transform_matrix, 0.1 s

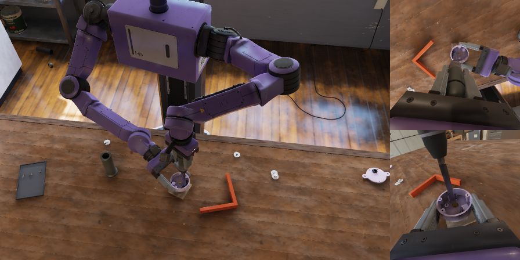R 464 234 803, 34 87 -35, 93 -36 0, 68. L 466 254 953, -1 1 -100, -35 -94 0, 31. Base. Camera 1048 521 1923, -58 -22 -79, -36 93 0
right matrix: 0.126 0.932 0.340 0.464 0.324 -0.362 0.874 0.234 0.938 0.000 -0.347 0.803; gripper: 0.068
left matrix: 0.936 -0.351 -0.008 0.466 -0.351 -0.936 0.006 0.254 -0.010 -0.003 -1.000 0.953; gripper: 0.031
base: 0.000 0.000 0.000

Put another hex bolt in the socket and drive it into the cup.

right matrix: 0.126 0.933 0.338 0.463 0.322 -0.361 0.875 0.234 0.938 -0.002 -0.346 0.804; gripper: 0.061
left matrix: 0.936 -0.352 -0.007 0.466 -0.352 -0.936 0.001 0.254 -0.007 0.001 -1.000 0.945; gripper: 0.001
